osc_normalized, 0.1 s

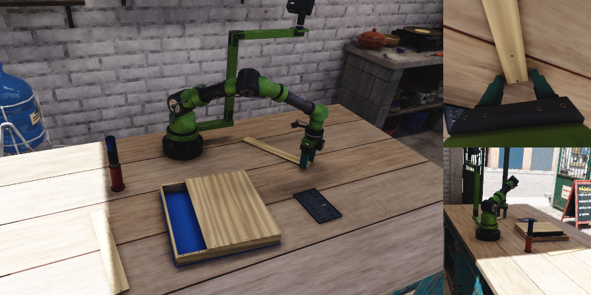R 269 435 17, 0 0 -100, -50 87 0, 60. Camera 1088 -319 751, -76 35 -55, 39 92 5

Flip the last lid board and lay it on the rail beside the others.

[-0.004, 0.002, -0.004, 0.000, 0.000, 0.000, -0.27]
